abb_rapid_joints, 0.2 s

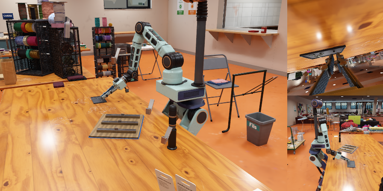R joints 77 52 10 120 98 51 8, 412 -340 36, 86 8 -50, -9 100 0, 12. Torso joints 304. Base. Camera 881 1400 620, -39 -86 -31, -91 42 -2
MoveAbsJ [77.4,51.8,9.5,120.2,98.4,50.9,8.2], vmax, fine, tool0;
g_MoveTo 11.7;
Set_torso [304.4];
Set_base [0.0,0.0,0.0];

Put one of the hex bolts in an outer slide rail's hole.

MoveAbsJ [76.7,53.1,9.8,119.3,99.6,50.5,7.4], vmax, fine, tool0;
g_MoveTo 11.8;
Set_base [0.0,0.1,0.0];
